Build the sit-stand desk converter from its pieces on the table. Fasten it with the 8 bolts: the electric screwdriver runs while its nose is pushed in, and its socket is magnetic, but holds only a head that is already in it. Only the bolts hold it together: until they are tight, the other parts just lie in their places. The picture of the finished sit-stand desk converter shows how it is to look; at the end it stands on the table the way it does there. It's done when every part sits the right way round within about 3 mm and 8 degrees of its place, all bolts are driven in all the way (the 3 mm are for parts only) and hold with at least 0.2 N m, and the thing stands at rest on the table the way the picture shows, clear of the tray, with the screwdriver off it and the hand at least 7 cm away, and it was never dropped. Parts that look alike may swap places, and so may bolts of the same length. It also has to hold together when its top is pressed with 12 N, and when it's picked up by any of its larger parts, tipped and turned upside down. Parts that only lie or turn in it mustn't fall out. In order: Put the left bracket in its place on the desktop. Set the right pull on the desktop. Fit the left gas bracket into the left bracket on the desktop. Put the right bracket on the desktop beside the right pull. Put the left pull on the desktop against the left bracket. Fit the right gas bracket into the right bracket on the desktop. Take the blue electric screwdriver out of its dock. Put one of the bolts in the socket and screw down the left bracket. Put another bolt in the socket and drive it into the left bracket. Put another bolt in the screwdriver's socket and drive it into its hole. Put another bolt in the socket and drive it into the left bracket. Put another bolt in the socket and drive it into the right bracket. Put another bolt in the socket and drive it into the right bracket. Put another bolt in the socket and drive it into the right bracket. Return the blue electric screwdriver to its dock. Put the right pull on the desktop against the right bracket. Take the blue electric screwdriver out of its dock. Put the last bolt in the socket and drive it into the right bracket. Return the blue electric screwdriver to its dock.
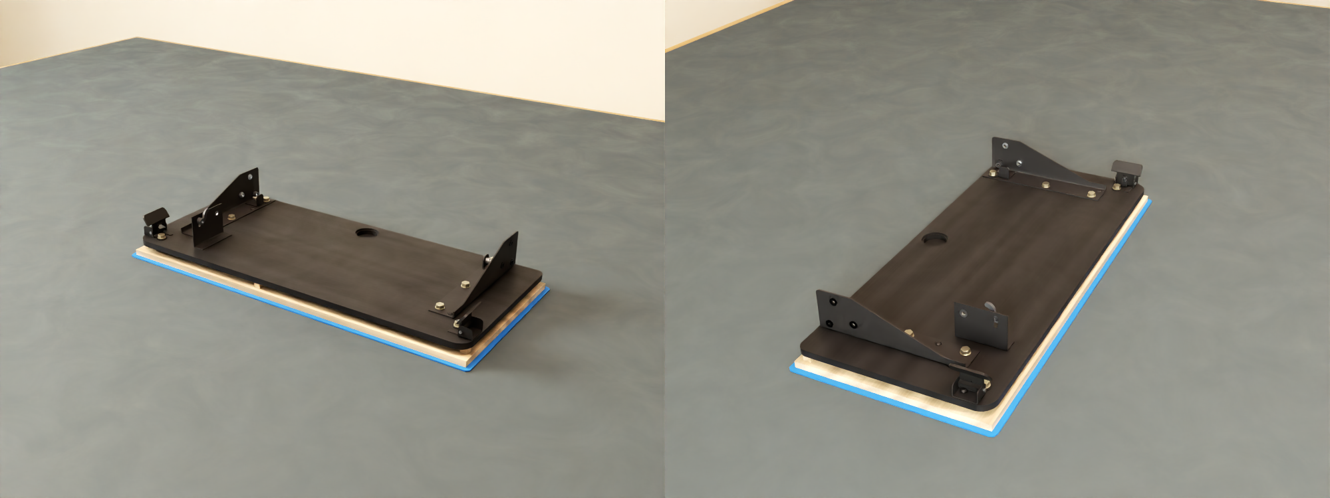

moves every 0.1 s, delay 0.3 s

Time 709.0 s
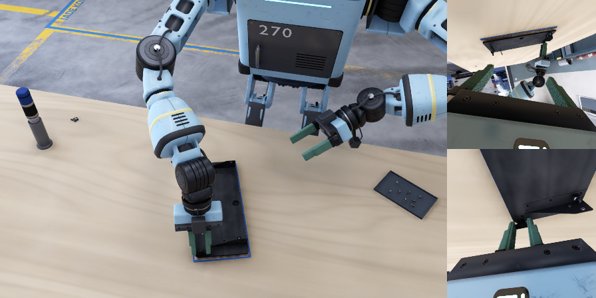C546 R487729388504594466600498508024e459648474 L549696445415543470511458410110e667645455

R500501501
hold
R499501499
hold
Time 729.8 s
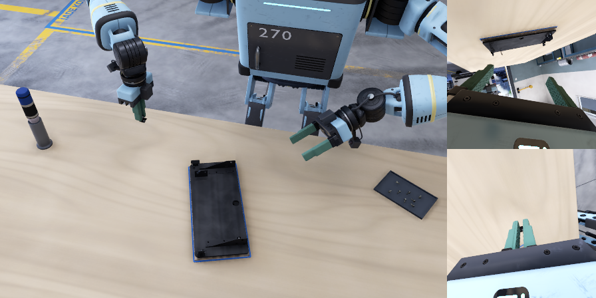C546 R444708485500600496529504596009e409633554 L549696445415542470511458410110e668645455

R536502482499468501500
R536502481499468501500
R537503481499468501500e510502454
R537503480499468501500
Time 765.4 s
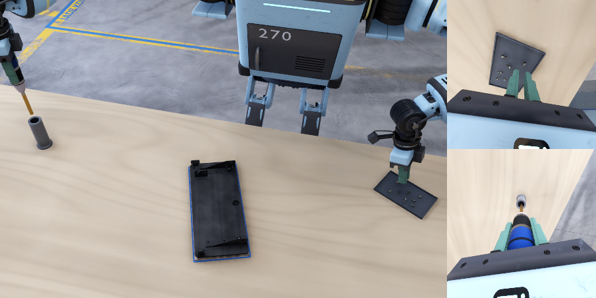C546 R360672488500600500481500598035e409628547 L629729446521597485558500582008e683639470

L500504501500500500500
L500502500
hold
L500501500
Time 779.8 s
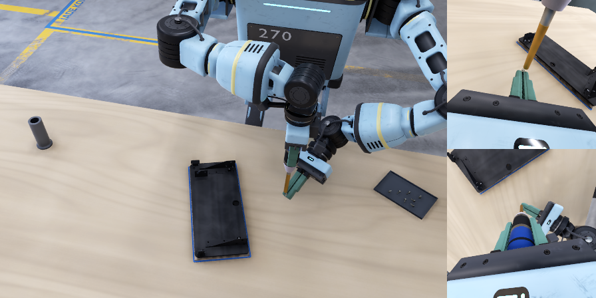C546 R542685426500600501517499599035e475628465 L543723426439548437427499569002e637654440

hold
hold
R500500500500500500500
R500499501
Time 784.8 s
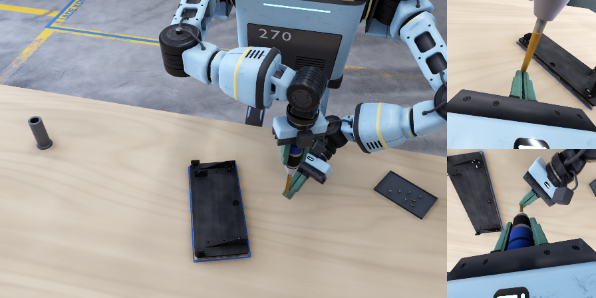C546 R543687426500600501598500522035e477634465 L543722426439548436427500569002e637654440

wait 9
R499499500
R499499499
hold
hold
R501499500
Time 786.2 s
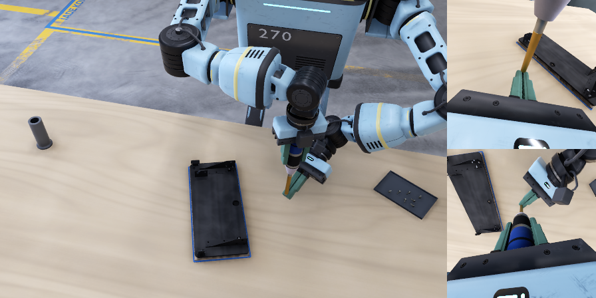C546 R543687426500600500598500522035e476634465 L543722426439548436427500569002e637654440

R501499501
R500499501
R499500501
R498500500
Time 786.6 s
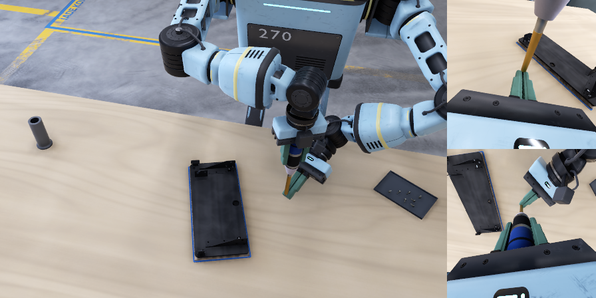C546 R543686426499600501598500522035e477634465 L543722426439548436427500569002e637654440

R498499500
R499499499
R500499498
R502500498
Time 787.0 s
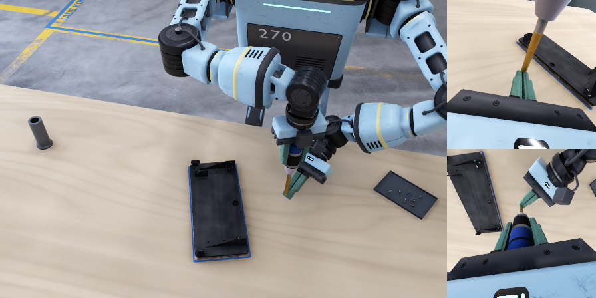C546 R542686426500600500598500522035e476634465 L543722426439548436427500569002e637654440

hold
R502499501
R501499502
R500499502
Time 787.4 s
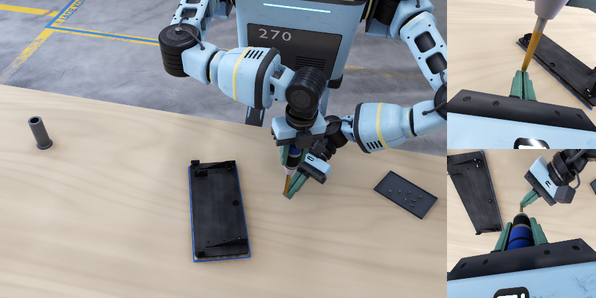C546 R542686425499600501598500522035e477634465 L543722426440548436427500569002e637654440

R499500502
R498500501
hold
R499499499500494501500
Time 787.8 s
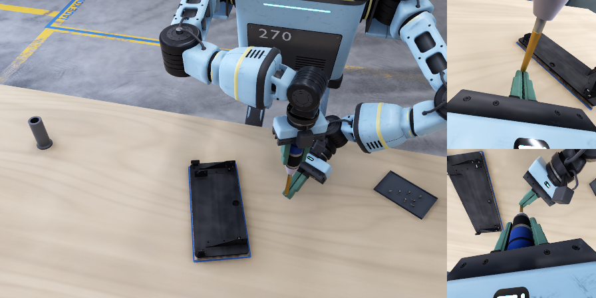C546 R543686426499600500598500522035e477634465 L543722426439548436427500569002e637654440

R500500499500486501500
R501500499500482500500
R501500500500482499500
R501500500500482500500
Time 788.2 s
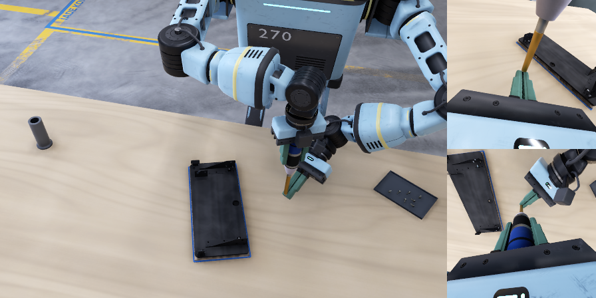C546 R542686426499600500597501525035e476634465 L543722426439548436427500569002e637654440

R500500500500482500500
R500499501500482500500
R500499501500482500500
R500499500501482500500
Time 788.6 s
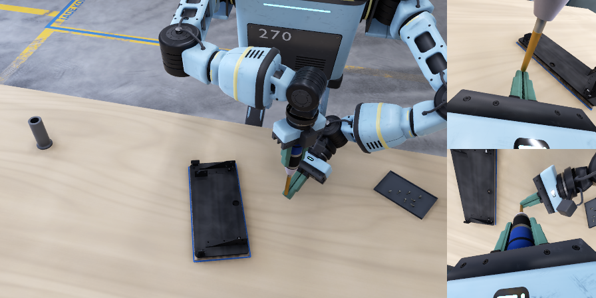C546 R543687425499600500586501551035e477634465 L543722426439548436427500569002e637654440

R499500500501482500500
R499500500500482500500
R500500500500482500500
R500501500500483500500
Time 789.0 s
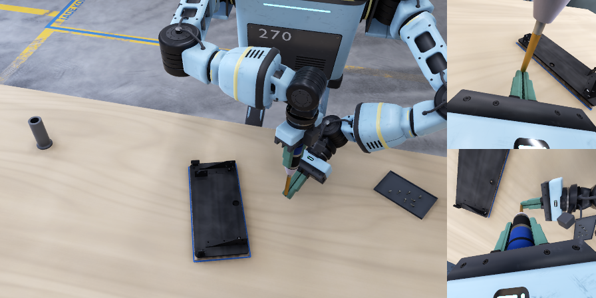C546 R543687426499600500566500575035e476634465 L543722426439547436427500569002e637654440

R500501500500482500500
R500500500500482500500
R500499500500482500500
R500500500500482500500
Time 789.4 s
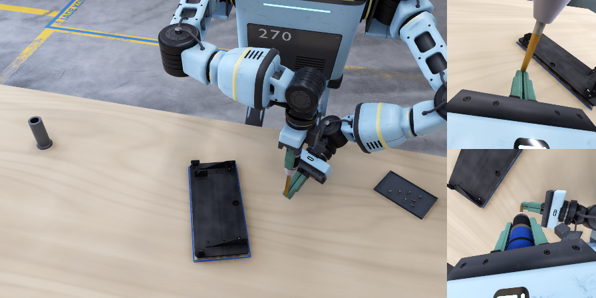C546 R543687426500600500543500590035e476634465 L543723426440548436427500569002e637654440

R500500500500483500500 L500499500500500500490
hold
R500499501500502500500
R500500501501505500500
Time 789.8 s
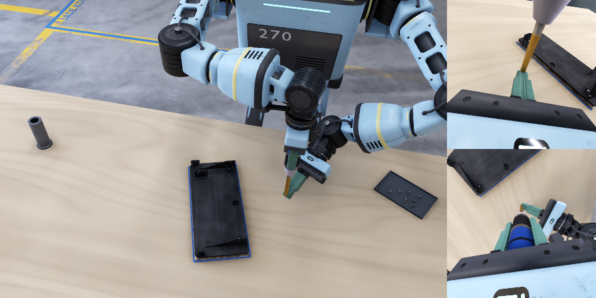C546 R542688426500600500517500599035e476634465 L543722426439548436427500569000e637654440

L500500500500500500504
hold
hold
hold
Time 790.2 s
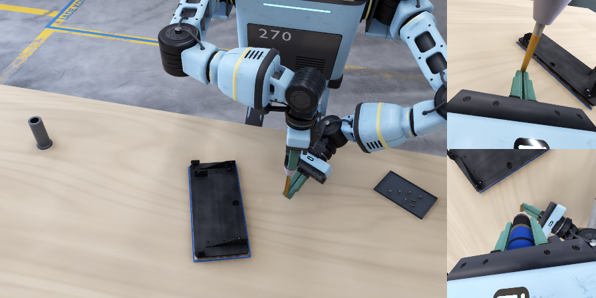C546 R542687426499600500516500599035e476634465 L543722426439548437428500569002e637654440

hold
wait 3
Re500505500
hold
hold
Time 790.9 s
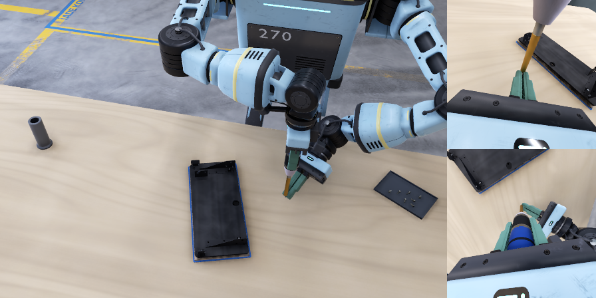C546 R542688426499600500516500599035e476634465 L543723426440548437428500569002e637654440

hold
hold
hold
hold
